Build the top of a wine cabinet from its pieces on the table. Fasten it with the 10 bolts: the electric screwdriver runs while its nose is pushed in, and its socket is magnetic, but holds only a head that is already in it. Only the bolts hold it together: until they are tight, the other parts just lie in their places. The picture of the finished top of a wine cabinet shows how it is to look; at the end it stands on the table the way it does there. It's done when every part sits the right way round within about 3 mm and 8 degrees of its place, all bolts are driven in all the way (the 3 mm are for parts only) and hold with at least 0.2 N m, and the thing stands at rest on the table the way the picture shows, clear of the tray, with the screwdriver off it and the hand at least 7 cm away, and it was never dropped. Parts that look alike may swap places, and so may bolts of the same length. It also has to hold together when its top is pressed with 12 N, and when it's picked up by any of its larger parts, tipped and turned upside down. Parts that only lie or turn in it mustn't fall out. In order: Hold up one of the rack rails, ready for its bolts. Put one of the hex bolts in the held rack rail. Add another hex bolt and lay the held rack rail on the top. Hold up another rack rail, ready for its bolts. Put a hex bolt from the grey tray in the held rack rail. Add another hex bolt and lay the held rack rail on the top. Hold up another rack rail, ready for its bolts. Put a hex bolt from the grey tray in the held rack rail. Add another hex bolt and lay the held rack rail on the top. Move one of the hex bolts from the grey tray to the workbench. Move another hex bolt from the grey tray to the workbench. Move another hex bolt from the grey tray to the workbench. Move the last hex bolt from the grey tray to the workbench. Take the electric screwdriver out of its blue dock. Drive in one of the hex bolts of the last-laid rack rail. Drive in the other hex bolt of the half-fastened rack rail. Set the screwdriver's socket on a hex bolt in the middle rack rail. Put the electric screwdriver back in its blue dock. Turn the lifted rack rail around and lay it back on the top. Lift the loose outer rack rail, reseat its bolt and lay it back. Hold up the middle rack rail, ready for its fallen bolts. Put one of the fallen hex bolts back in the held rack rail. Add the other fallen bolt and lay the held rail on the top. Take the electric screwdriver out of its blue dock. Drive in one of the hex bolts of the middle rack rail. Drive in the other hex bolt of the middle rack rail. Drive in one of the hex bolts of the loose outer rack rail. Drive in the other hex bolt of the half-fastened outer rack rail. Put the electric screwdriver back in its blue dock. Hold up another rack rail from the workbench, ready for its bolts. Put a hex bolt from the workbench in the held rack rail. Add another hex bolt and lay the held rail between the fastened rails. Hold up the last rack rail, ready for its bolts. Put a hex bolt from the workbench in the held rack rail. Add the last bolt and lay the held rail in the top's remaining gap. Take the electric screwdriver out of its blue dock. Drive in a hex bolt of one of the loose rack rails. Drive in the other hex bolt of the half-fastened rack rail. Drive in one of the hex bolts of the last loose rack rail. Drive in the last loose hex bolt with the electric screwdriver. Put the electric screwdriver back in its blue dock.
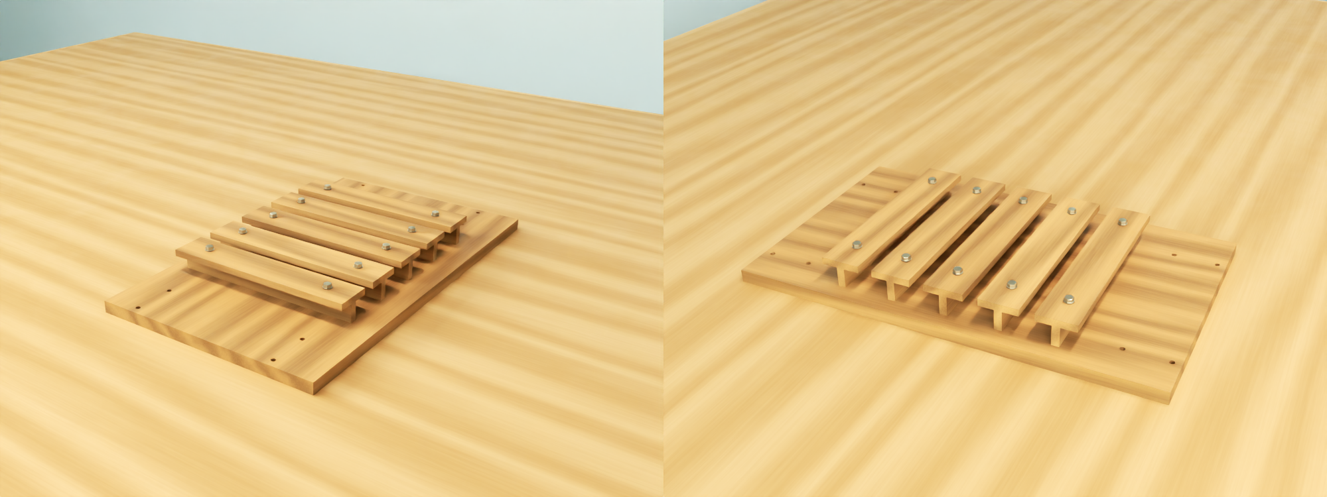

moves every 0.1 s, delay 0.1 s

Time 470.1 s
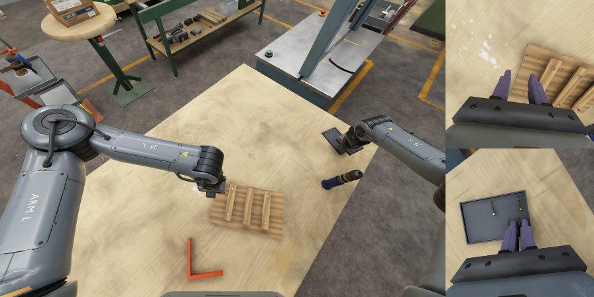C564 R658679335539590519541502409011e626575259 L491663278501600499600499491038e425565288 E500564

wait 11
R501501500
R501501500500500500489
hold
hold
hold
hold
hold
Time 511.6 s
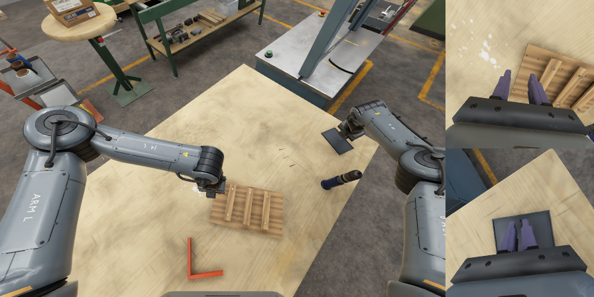C564 R663673351544587522542502409014e612580272 L491664278501600499600499491038e425565288 E500564

R499514500500498500500
R500512500
R500509500500499500500
R500506500
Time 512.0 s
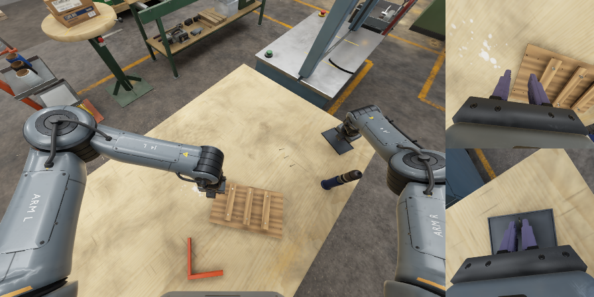C564 R663679351544587523544502410014e611583272 L491664278501600499600499491038e425565288 E500564

R500504500
R500502500
hold
hold
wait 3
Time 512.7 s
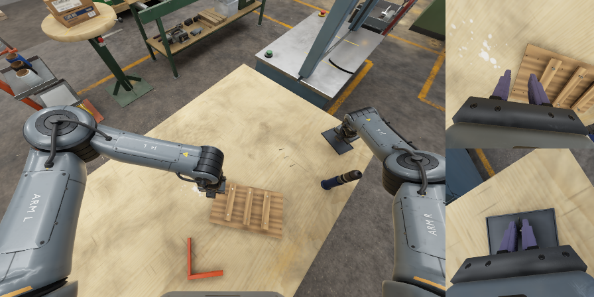C564 R663680351543587523544502410014e610584272 L491664278501600499600499491038e425565288 E500564

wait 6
R500501500500500500486
hold
hold
hold
hold
hold
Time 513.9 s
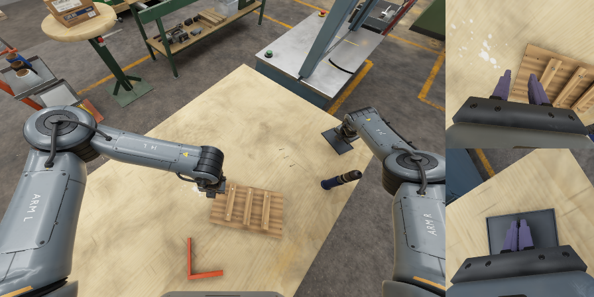C564 R663680351544587523544502410006e610584272 L491664278501600499600499491038e424565288 E500564

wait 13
R499498499
R498494499
R495488500
R487485500e512486493
R475485499
